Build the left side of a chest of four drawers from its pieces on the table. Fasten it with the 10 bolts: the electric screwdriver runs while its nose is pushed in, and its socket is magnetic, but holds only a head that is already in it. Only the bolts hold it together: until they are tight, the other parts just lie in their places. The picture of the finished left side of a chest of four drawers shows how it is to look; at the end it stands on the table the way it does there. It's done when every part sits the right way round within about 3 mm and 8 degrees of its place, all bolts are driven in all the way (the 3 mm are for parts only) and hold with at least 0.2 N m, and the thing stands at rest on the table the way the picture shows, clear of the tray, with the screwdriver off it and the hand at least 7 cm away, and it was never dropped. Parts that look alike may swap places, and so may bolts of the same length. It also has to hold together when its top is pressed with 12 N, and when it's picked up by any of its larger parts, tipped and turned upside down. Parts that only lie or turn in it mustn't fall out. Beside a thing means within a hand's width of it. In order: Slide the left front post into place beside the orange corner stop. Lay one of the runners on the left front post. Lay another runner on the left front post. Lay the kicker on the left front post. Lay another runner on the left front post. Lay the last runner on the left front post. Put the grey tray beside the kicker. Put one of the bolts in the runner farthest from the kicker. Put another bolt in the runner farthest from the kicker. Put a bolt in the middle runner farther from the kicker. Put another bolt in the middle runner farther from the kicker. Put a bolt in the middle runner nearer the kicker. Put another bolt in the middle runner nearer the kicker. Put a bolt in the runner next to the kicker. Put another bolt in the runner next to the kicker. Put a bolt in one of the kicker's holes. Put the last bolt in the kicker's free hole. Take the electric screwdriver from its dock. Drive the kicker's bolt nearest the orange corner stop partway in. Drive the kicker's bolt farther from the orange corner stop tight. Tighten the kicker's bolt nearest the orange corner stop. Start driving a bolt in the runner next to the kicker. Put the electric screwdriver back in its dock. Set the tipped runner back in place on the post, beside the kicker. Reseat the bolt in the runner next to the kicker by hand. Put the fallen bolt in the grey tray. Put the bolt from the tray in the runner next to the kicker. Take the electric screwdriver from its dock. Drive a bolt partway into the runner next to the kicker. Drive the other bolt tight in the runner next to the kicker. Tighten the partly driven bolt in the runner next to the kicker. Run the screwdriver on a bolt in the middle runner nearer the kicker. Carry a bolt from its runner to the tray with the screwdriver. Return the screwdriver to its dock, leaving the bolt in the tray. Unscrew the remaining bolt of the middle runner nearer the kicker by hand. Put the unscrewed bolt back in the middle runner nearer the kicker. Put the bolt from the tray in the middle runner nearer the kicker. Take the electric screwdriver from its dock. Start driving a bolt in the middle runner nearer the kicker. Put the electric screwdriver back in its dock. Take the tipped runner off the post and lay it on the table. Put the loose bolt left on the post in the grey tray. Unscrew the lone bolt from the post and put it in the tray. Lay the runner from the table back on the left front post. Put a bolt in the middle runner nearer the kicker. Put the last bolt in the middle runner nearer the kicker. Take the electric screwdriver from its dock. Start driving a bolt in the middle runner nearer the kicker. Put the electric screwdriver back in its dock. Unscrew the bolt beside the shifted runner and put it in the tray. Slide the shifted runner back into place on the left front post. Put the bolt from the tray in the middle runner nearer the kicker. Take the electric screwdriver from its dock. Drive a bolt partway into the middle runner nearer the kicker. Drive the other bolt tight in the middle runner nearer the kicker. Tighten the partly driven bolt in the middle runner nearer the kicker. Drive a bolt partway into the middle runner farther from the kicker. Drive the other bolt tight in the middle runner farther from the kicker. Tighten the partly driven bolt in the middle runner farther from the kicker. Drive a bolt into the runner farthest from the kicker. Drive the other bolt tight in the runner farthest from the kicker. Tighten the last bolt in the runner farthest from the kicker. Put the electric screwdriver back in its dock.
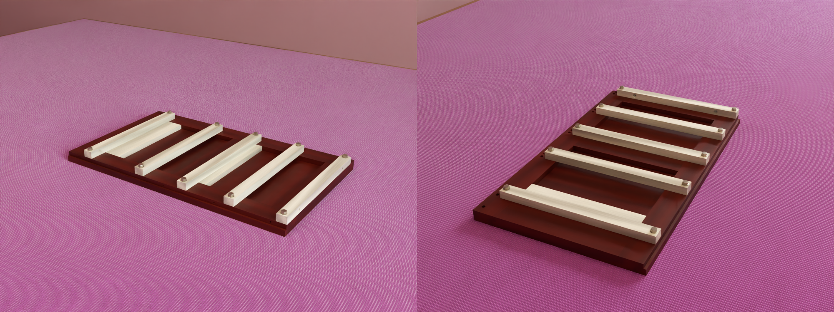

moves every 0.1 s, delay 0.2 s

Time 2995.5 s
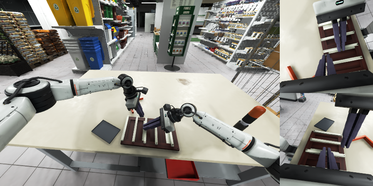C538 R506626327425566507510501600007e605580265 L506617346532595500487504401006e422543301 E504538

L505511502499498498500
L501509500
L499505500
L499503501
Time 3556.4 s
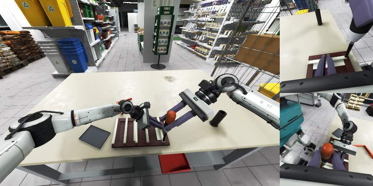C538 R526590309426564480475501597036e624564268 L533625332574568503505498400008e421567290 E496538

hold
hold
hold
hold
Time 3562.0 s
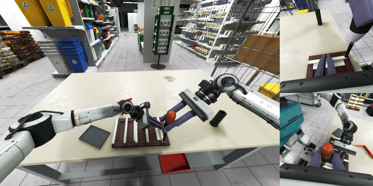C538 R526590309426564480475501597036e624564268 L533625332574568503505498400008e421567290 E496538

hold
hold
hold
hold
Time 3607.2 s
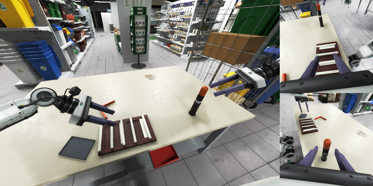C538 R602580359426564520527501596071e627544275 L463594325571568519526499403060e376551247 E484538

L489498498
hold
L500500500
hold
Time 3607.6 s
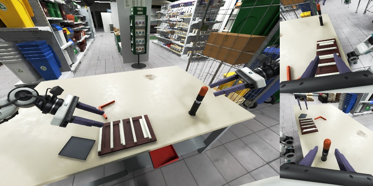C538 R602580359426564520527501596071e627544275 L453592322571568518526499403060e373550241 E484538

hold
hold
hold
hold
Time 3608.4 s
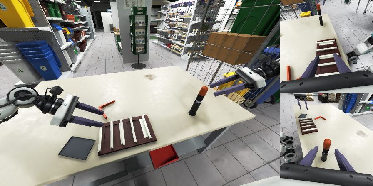C538 R602580359426564520527501596071e627544275 L453592322571568518526499403060e372550241 E484538

done
